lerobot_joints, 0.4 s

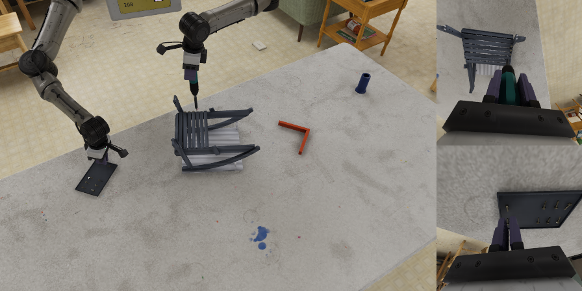R joints 61 35 -82 71 66 -82 151, 584 -282 45, -5 -14 -99, 92 -39 1, 7. L joints 95 32 -91 98 -80 84 -39, 525 96 328, -4 -15 -99, -97 26 0, 30. Torso joints 368. Base. Camera 1458 -31 1064, -62 14 -77, 25 97 -2
{"right_j1.pos": 61.4, "right_j2.pos": 34.7, "right_j3.pos": -82.1, "right_j4.pos": 70.7, "right_j5.pos": 66.2, "right_j6.pos": -81.6, "right_j7.pos": 151.1, "right_grip.pos": 7, "left_j1.pos": 94.5, "left_j2.pos": 32.1, "left_j3.pos": -91.1, "left_j4.pos": 98.2, "left_j5.pos": -80.4, "left_j6.pos": 83.5, "left_j7.pos": -39.2, "left_grip.pos": 32, "t1.pos": 368.1, "forward.pos": 0.0, "left.pos": 0.0, "turn_left.pos": 0.0}

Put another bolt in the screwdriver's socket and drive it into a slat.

{"right_j1.pos": 61.0, "right_j2.pos": 34.0, "right_j3.pos": -82.1, "right_j4.pos": 69.5, "right_j5.pos": 65.9, "right_j6.pos": -80.9, "right_j7.pos": 150.7, "right_grip.pos": 9, "left_j1.pos": 94.3, "left_j2.pos": 32.4, "left_j3.pos": -91.3, "left_j4.pos": 99.0, "left_j5.pos": -80.7, "left_j6.pos": 83.2, "left_j7.pos": -38.7, "left_grip.pos": 0, "t1.pos": 368.2, "forward.pos": 0.0, "left.pos": 0.0, "turn_left.pos": 0.0}
